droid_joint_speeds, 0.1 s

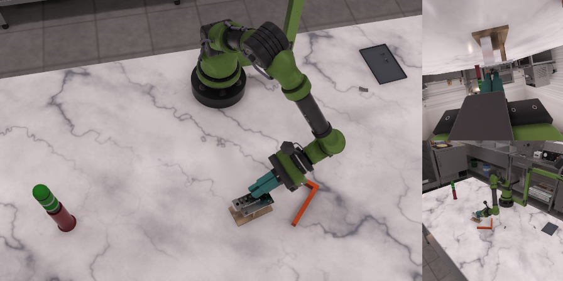R joints -9 44 26 108 -109 107 -60, 403 10 84, 22 -87 -45, 97 25 0, 6. Camera 816 -187 1096, -49 10 -86, 20 98 0

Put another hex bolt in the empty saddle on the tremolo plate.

[-0.17, 0.09, -0.14, -0.02, -0.12, 0.15, 0.03, 1.00]
